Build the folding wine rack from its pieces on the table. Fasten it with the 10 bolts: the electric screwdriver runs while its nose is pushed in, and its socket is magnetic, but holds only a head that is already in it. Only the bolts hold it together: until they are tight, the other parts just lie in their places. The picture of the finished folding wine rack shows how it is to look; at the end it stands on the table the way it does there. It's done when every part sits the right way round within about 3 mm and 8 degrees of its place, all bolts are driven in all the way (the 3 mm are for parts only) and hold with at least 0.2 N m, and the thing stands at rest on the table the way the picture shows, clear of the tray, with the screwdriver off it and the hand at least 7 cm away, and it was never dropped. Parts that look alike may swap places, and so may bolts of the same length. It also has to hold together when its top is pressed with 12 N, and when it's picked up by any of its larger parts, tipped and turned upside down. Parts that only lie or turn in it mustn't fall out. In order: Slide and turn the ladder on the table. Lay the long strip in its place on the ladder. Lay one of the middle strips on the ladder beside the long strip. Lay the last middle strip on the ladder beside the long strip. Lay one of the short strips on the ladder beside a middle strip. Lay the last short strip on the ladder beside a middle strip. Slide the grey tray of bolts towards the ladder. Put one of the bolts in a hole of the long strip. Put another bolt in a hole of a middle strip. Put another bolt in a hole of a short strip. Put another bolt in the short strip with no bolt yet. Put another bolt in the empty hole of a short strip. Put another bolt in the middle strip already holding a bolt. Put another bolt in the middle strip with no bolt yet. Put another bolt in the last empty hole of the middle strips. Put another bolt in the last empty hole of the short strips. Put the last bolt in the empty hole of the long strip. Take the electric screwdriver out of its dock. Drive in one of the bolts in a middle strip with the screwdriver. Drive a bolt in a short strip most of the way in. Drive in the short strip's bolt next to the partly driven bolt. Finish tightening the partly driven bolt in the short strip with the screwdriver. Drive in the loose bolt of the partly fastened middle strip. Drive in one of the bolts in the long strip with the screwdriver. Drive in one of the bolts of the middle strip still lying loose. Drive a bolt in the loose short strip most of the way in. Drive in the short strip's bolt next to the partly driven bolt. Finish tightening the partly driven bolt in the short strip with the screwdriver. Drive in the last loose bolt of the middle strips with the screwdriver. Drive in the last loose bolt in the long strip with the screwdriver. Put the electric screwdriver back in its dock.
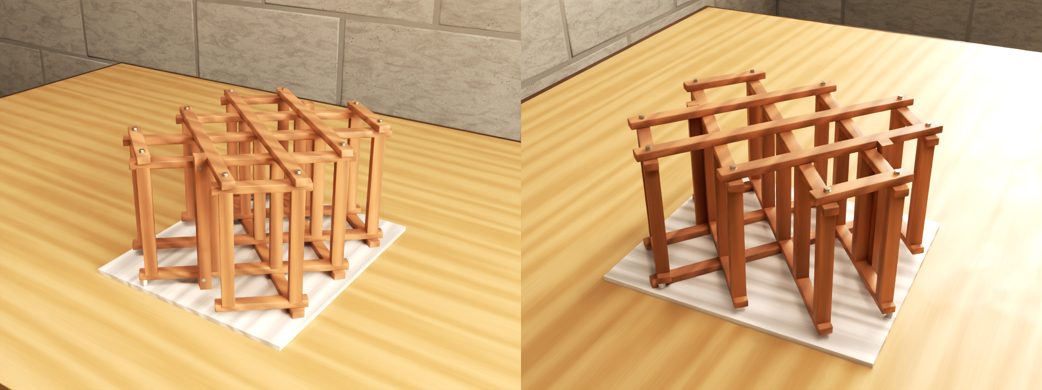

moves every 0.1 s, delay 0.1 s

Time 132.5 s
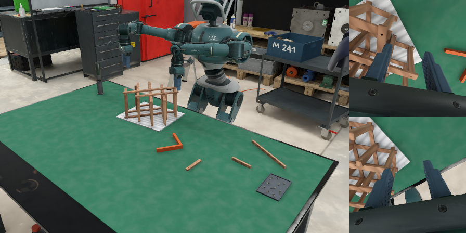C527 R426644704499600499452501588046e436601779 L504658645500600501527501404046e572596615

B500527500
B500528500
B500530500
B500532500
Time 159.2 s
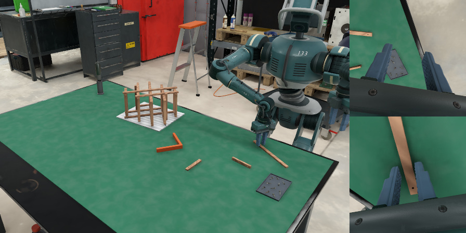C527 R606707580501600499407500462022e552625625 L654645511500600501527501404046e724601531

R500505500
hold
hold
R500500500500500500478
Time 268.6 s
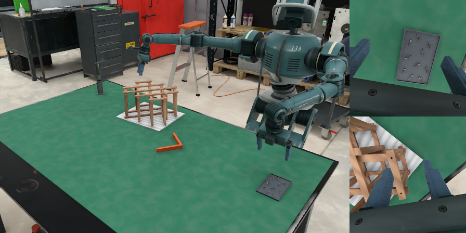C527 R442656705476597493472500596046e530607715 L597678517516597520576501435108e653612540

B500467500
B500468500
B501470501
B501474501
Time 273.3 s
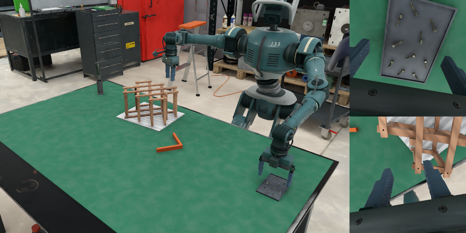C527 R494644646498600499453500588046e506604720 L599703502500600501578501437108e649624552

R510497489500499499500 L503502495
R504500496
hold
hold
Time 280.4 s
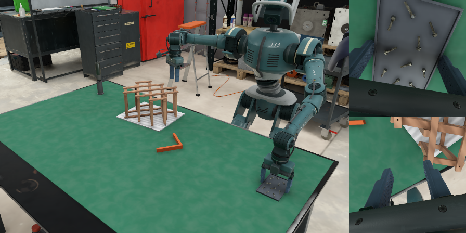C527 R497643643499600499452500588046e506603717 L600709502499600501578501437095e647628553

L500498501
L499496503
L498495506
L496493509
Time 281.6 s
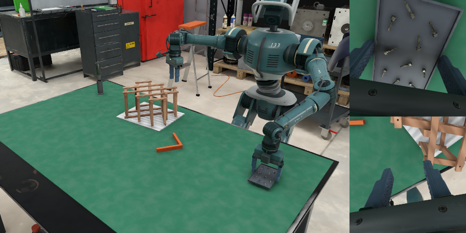C527 R497644643499600499452500588046e506604717 L593707519500600500581501441095e655623550

L492496523
L492497524500499500500
L492497524500498500500
L492497523e497496500
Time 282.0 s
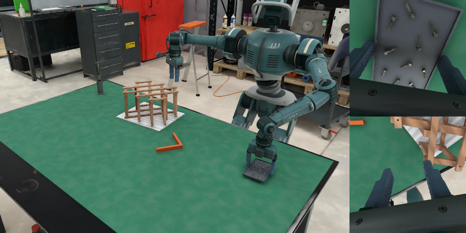C527 R497643642499600499452500588046e506604717 L589707530500600500583500444095e656622550

L492497523501499501500
L491497523500498501500
L491497524500498500500
L491497525500499500500
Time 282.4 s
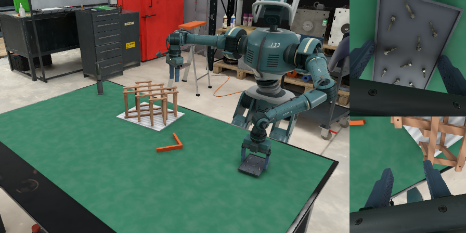C527 R497644642499600499452500588046e506603717 L586707539499600500584501446095e655622550

L491497524500498500500
L492497524e491498501
L492497523500499500500
L492497523500498500500
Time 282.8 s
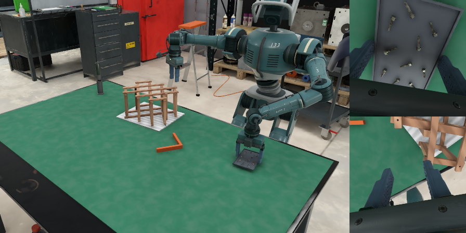C527 R497644643499600499452500588046e506604717 L582707549499600500585501447095e652622551

L492497523
L492497523500498500500
L492497524e490499503
L492497524500498500500
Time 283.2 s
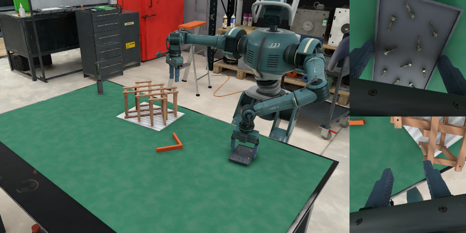C527 R497643642499600499452500588046e506603717 L578707561500600500587500450095e647622552

L492497524
L492497524501499500500
L491497523500498501500e488500504
L492497523500498501500
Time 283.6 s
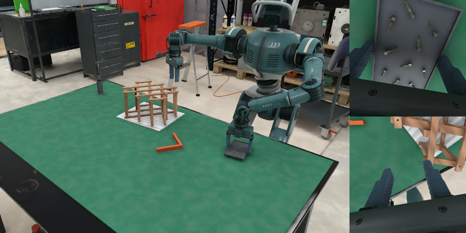C527 R497644643499600499452500588046e506603717 L574707571499600500588501453095e642623554

L492497524500499500500
L492497523500498500500
L491497523500498500500
L492497523500498500500e485500507
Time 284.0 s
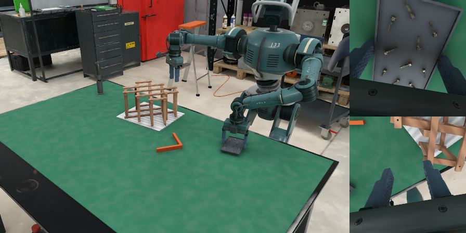C527 R497644643499600499452500588046e506603717 L570707581499600500590501455095e636624556

L492497524
L492497524500499500500
L492497524500498500500
L492497523
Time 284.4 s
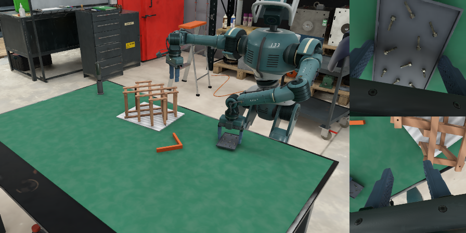C527 R497644643499600499452500588046e506604717 L567707592500600500591500458095e630625560

L492497522501498500500
L492497522e486500510
L492497523500498501500
L492497523
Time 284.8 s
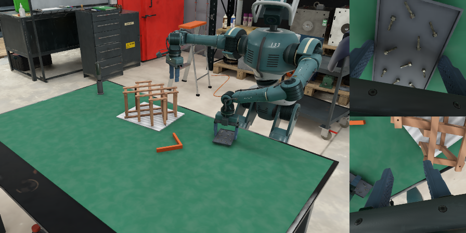C527 R497643642499600499452500588046e506603717 L563707600500600501592501460095e625626563

L492497523500499500500
L492497523500498500500
L492497524500498500500
L492497524500498500500
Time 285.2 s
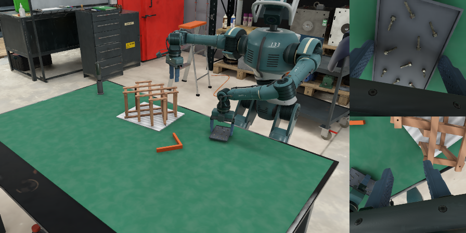C527 R497644643499600499452500588046e506603717 L559707612499600500593501463095e618628570

L492497524e485500514
L492497524500499500500
L492497522500498500500
L493498521
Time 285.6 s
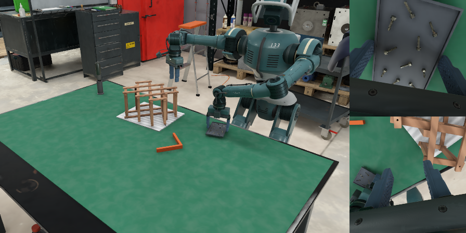C527 R497644643499600499452500588046e506604717 L556707621500600500594500465095e613629575

L494499518500499500500
L494499515500499500500
L495500511500499501500
L497501508
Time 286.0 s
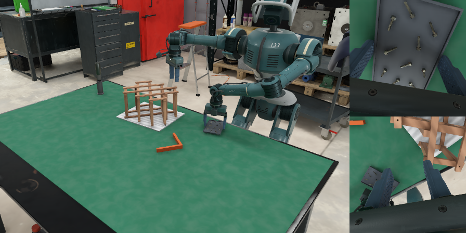C527 R497644643499600499452500588046e506604717 L553708629499600500594501467095e608631582

L499501505
L500500502
L500499501
L500498500
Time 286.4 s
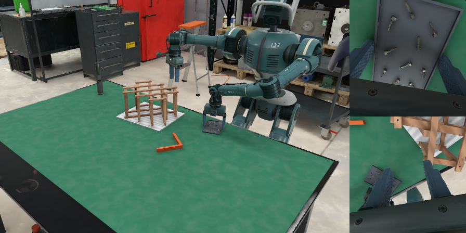C527 R497644643499600499452500588046e506604717 L552709630499600500594501467095e608632583

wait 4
L500498500500499499500
hold
hold
hold
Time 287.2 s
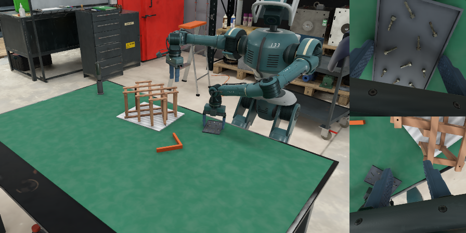C527 R497644643499600499452500588046e506604717 L552709630499600500595501468095e608632583

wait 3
L501501500500500500514
hold
L501500500500500499510
L500497500
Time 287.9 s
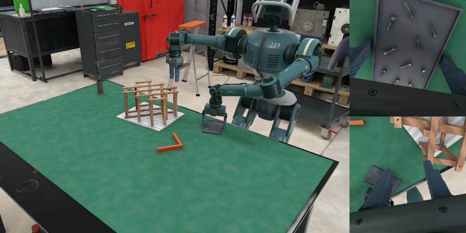C527 R497643643499600499452500588046e506604717 L552709630499600500595501468106e608632583

L500494500
L501485502502500499500e499490496
L501475505504500498500
L501466510507500497500
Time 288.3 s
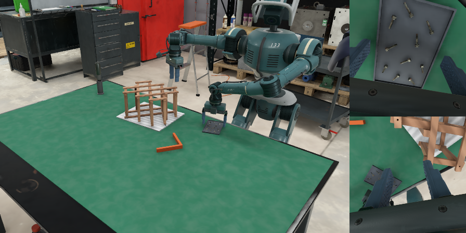C527 R497643643499600499452500588046e506604717 L552704631500600502595501468106e608630582

L502459514510500496500
L502456514512500496500
L501458514511500496500e500488495
L501467511508500497500
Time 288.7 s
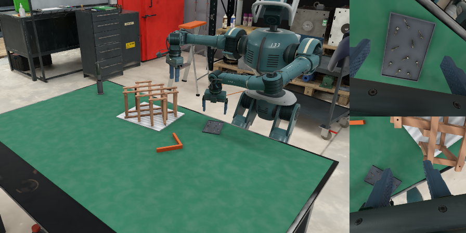C527 R497644643499600499452500588046e506604717 L553686637505598518595501468106e608625579

L501479509506500498500
L500490504
L500497501
hold
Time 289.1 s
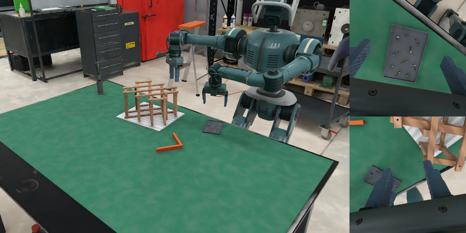C527 R497643643499600499452500588046e506604717 L553678640508597524595501468106e608622579

hold
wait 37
L500496500
L500486500
L500473500
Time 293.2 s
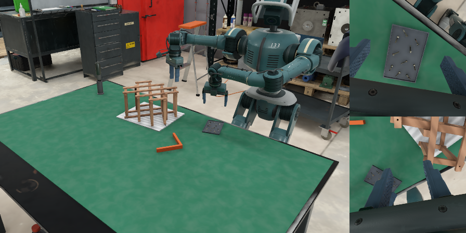C527 R497644643499600499452500588046e506604717 L553677640507597524595501468106e608622579

L500460500
L499456500
L500464500e498479500
L500477500
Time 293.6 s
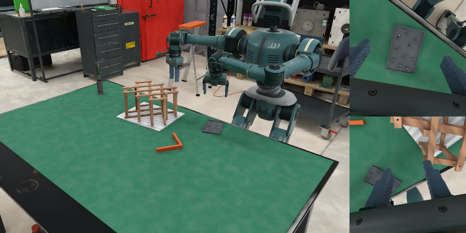C527 R497643643499600499452500588046e506604717 L553662640507597524595501468106e607615578

L500490500
L500498500
hold
hold
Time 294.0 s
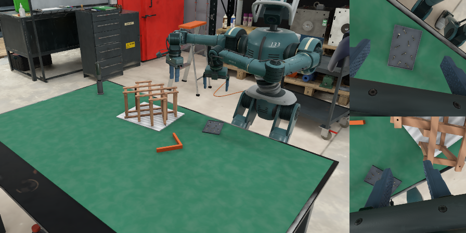C527 R497644643499600499452500588046e506603717 L553656639507597524595501468106e607611578

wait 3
B500499500
B500497500
B500495500
L500500501 B500492500
B500489500
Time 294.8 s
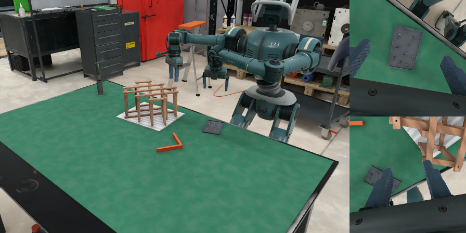C527 R496643644499600499452500588046e504603718 L552656641507597524595501468106e605611580

B500486500
B500484500
B500482500
B500480500
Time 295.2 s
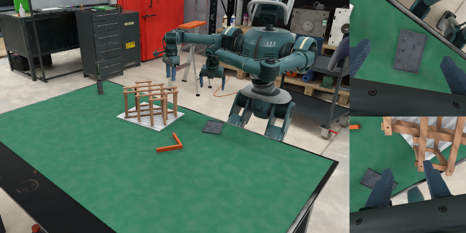C527 R491643648499600499452500588046e499603723 L547656645507597524595501468106e600611584

B500478500
B500476500
B500473500
B500471500
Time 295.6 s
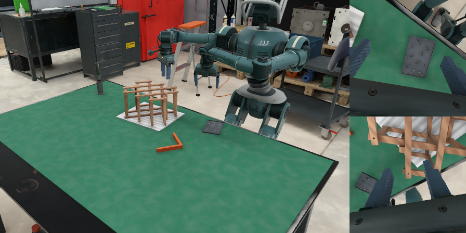C527 R483643654499600499452500588046e491603730 L540656651507597524595501468106e592611591

B499470500
B499468500
B500466500
B500465500
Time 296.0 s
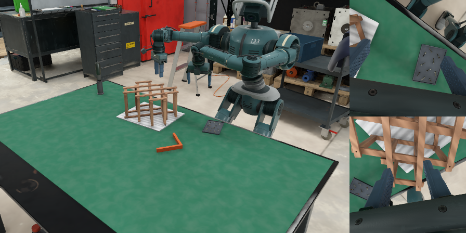C527 R474643662499600499452500588046e483603737 L531656659507597524595501468106e584611598

B500465500
B500464500
B500463500
B500462500
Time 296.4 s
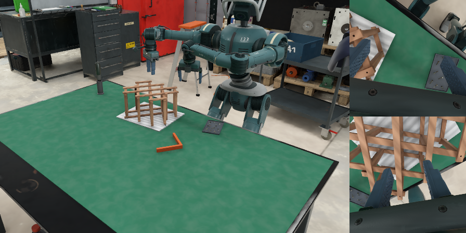C527 R460643674499600499452500588046e468603750 L517655671507597524595501468106e569611611

B500461501
B500461501
B500461500
B500461500
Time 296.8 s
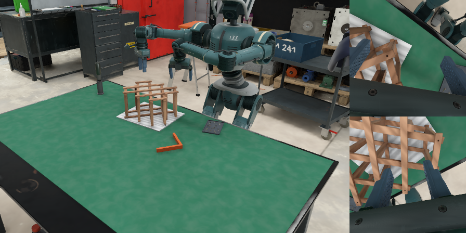C527 R447643685499600499452500588046e455603761 L504656682507597524595501468106e556611622

B499461500
B499461500
B500462500
B500463500
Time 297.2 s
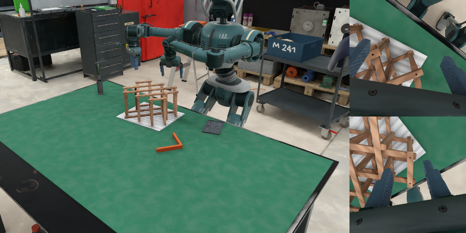C527 R434643697499600499452500588046e442603772 L491655694507597524595501468106e543611634

B500464500
B500465500
B500466500
B500468500
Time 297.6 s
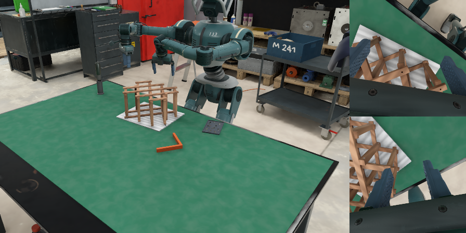C527 R422643707499600499452500588046e430603783 L479656704507597524595501468106e531611644

B500469500
B500471500
B500472500
B500474500
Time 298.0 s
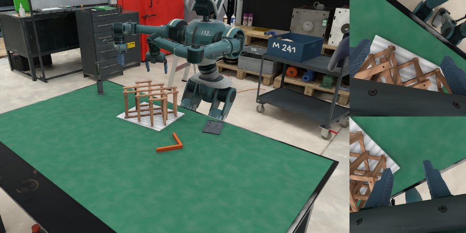C527 R413644715499600499452500588046e422603789 L469656712507597524595501468106e523611651

B499476500
B499479500
B500481500
B500484500
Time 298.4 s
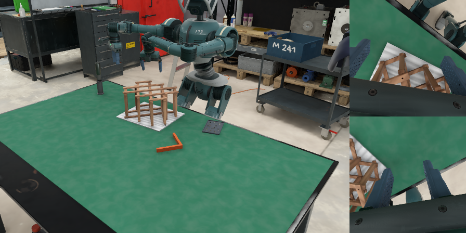C527 R404643723499600499452500588046e412603798 L461656720507597524595501468106e513611659

B500486500
B500488500
B500490500
B500493500
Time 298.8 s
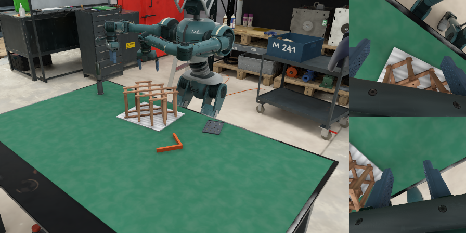C527 R400643727499600499452500588046e408603801 L456656724507597524595501468106e509611663

B500496500
hold
hold
hold
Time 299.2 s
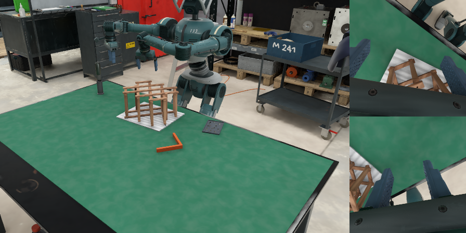C527 R398644728499600499452500588046e407603802 L455656725507597524595501468106e508611663

hold
hold
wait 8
R500497500 L500497500
R500491500e500491500 L500491500e500491500
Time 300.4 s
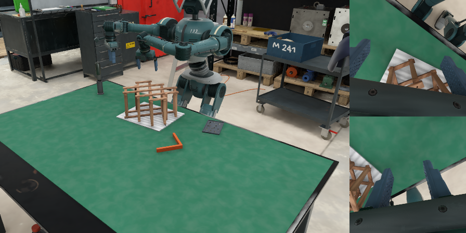C527 R398643728499600499452500588046e408603802 L455655725507597524595501468106e508611663

R500484500e500483500 L500484500e500483500
R500483500e500481500 L500483500
R500489500 L500489500
R500496500 L500496500
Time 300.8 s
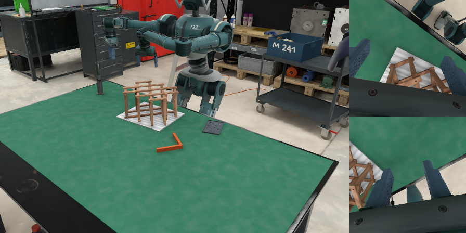C527 R399637728499600499452500588046e408596802 L455649725507597524595501468106e508604663

hold
hold
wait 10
L501500500
L505501496501499500500
